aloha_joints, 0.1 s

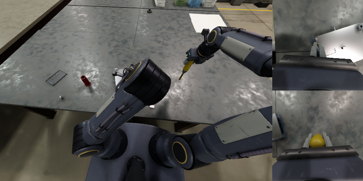R joints -13 13 -13 94 -15 50 -5, 521 -259 263, 38 7 -92, 16 -99 -1, 34. L joints -65 63 -60 110 8 40 97, 425 162 70, 9 45 -89, 99 -10 4, 6. Torso joints 454. Base. Camera 40 6 691, 51 6 -86, 11 -99 0
[-1.140, 1.103, -1.055, 1.927, 0.147, 0.697, 1.687, 0.05, -0.220, 0.231, -0.233, 1.647, -0.265, 0.880, -0.095, 0.31, 0.454, 0.000, 0.000, 0.000]

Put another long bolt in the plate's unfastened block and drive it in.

[-1.138, 1.103, -1.053, 1.927, 0.147, 0.696, 1.686, 0.00, -0.222, 0.230, -0.233, 1.645, -0.266, 0.884, -0.094, 0.00, 0.454, 0.000, 0.000, 0.000]
